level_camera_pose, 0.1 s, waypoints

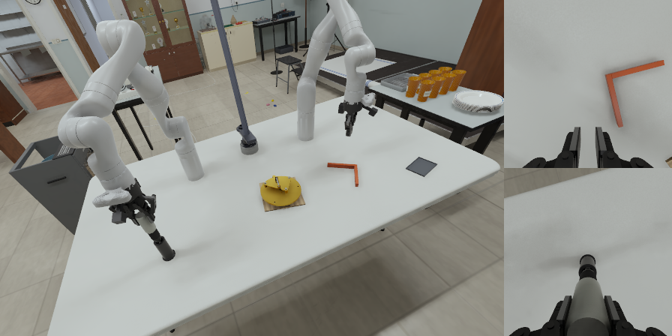R -417 526 465, 0 100 0, -99 0 -12, 37. L 361 580 916, 0 100 -1, -51 0 -86, 17. Camera 749, -9 63 78, 99 14 0
R396632366500600500401500488037 L590645479500600499449500414017

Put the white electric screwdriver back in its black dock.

R396633366500600500401500489027 L590645479500600500449500414017
